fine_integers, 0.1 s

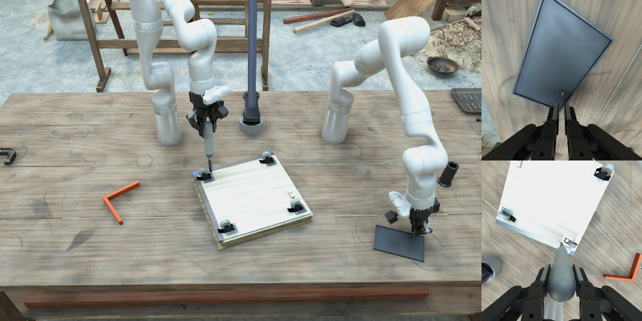R 309 -152 1007, 3 3 -100, 68 -73 0, 34. L 562 487 812, -4 24 -97, -99 -16 0, 8. Camera 1311 -56 1812, -73 1 -69, 1 100 0
30907,-15183,100736,-29041,-11482,-662,3435,56163,48717,81231,-22644,19232,2757,799

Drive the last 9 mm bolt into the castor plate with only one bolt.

30877,-15200,100495,-29035,-11502,-657,2456,56160,48718,80418,-22745,19123,2766,900
